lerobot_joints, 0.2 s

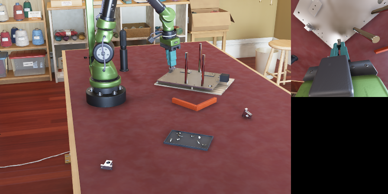R joints 10 7 28 127 -15 45 -9, 320 104 112, 12 6 -99, 30 -95 -2, 11. Camera -162 -1522 617, 20 91 -37, 98 -22 -1
{"j1.pos": 9.9, "j2.pos": 7.2, "j3.pos": 28.3, "j4.pos": 127.2, "j5.pos": -14.8, "j6.pos": 44.7, "j7.pos": -8.6, "grip.pos": 12}

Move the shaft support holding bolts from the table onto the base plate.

{"j1.pos": 12.4, "j2.pos": 10.0, "j3.pos": 36.8, "j4.pos": 126.4, "j5.pos": -16.9, "j6.pos": 43.0, "j7.pos": -16.3, "grip.pos": 7}
